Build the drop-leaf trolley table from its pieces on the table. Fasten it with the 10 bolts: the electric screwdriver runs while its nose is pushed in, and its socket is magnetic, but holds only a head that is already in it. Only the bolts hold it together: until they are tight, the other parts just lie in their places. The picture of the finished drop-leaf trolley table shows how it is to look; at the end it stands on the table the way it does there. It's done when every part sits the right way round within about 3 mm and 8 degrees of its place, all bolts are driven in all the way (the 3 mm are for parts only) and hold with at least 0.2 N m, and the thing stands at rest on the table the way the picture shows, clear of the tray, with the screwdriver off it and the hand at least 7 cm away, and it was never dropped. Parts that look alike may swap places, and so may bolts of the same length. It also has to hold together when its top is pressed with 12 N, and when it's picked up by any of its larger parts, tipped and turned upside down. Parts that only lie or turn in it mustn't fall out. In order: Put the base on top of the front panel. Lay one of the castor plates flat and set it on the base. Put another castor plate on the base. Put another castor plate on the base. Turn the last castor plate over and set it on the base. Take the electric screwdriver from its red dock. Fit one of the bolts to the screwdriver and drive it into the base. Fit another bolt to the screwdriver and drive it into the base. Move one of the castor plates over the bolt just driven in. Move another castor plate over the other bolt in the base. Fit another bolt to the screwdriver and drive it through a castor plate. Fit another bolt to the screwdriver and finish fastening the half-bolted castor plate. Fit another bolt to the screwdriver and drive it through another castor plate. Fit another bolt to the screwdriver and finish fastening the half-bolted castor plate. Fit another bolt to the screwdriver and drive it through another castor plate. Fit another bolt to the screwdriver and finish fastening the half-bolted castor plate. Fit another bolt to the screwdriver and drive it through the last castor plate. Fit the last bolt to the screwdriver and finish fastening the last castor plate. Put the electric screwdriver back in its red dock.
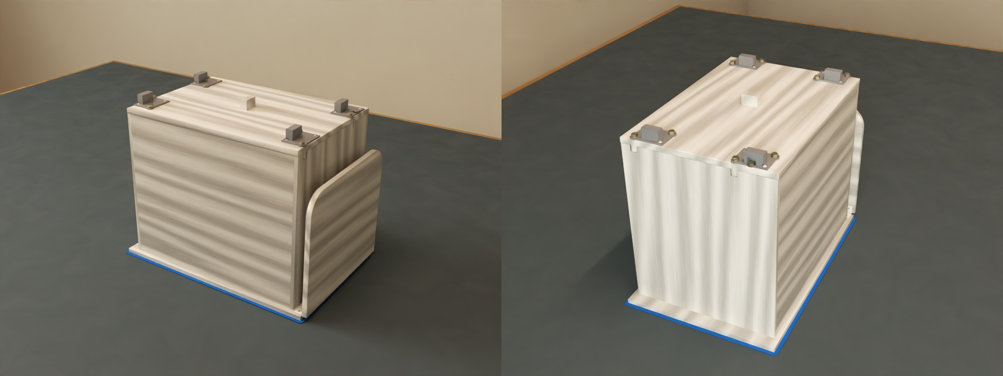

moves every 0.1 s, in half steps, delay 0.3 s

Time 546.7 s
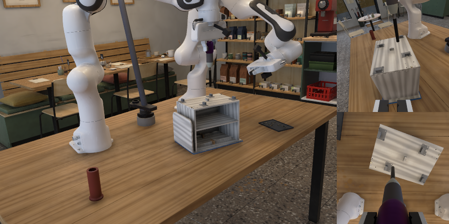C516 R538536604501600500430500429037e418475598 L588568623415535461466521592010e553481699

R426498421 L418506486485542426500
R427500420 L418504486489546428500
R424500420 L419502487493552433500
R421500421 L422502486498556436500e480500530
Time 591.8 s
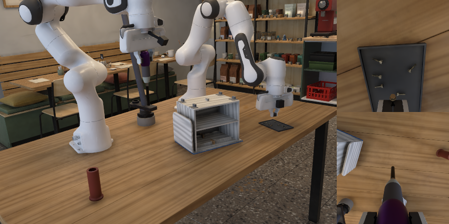C516 R477535542500600499437500422037e370482599 L622625638497600498592504538002e562491684

R571474565501478498500 L412436457495448553500
R574478564501478498500e548486482 L413434455498450555500
R574480567500478500500 L417432456502452555500
R575484570500478500500 L417434456506454557500
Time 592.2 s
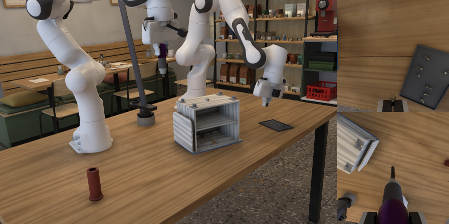C516 R492530557500600499451499413037e377479596 L607610631472595487570530565002e555483694

R575484570501478498500 L417438456510456562500
R575484570501478498500 L415442455512460563500
R578480572500478500500 L417444456516462563500
R581478571500478500500 L416444457518466564500
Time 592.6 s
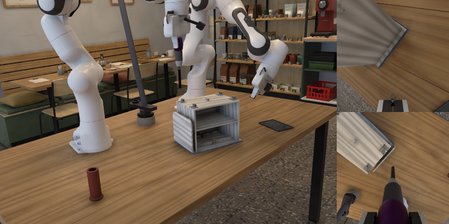C516 R508527571500600499466499406037e388476594 L590596622445579474527546584002e551480700

R578480569500478500500 L416442462521470566500
R568482561501480498500 L416438462522476564500
R556486551501482498500 L414440461523480563500
R538494534501488498500 L413448458520484556500
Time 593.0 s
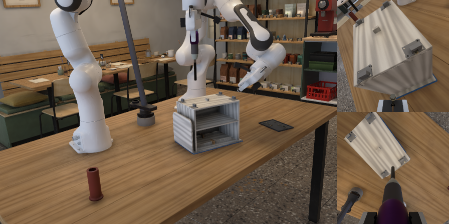C516 R525523586500600499482499402037e403474594 L572584613423553464483537591002e550480700

R518506520500494500500 L414462454516490544500
R507510509 L415478452511496532500
R501506503500498500500 L419496457506498517500
R500500500 L430504466502498508500
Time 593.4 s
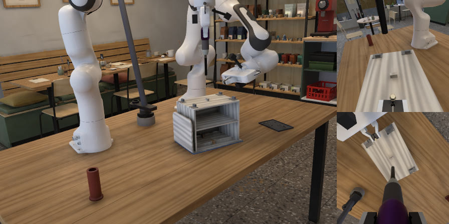C516 R535521595500600500493500400037e415475596 L554572605412525459460508591002e548479700

L449506477
L470506487
L487504495
hold
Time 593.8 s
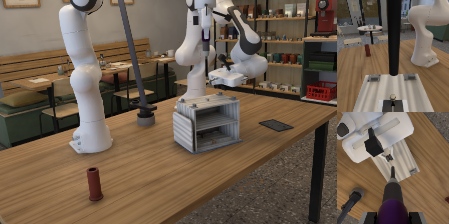C516 R536522596500600500494500400037e416475596 L538571597410516459459500591002e546480697

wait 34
R500500500
R502508501
R502516501
R503520499
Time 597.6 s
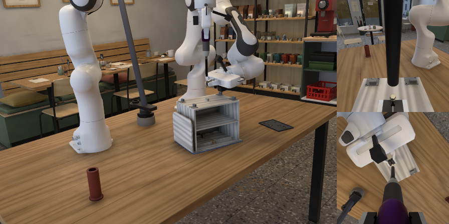C516 R536522596500600500494500400037e416475596 L535572596410516459458500591002e545480696

R503516499
R502510501
R500506500
R500504500
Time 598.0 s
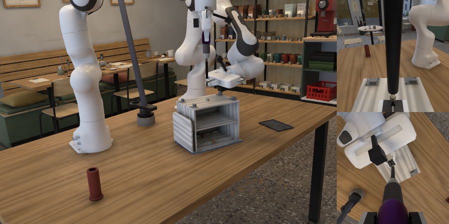C516 R536525596500600500494500400037e416475596 L536572596410516459458500591002e545480696

R500502500
R500504500 L498498499
hold
R500504500
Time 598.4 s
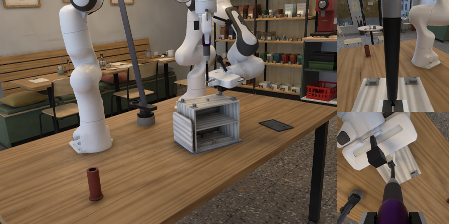C516 R536527596500600500494500400037e416475596 L536572596410516459458500591002e545480696

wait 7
R500502500
R499498502
R499498502
R499500502501500498500
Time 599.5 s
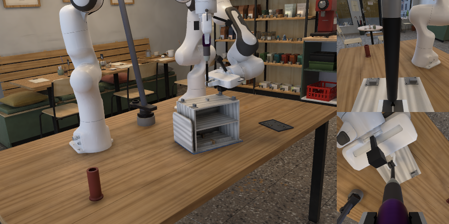C516 R536527596500600500494500400037e416475596 L535572596410517459458500591002e545480696

hold
R498504499
R500506500
hold
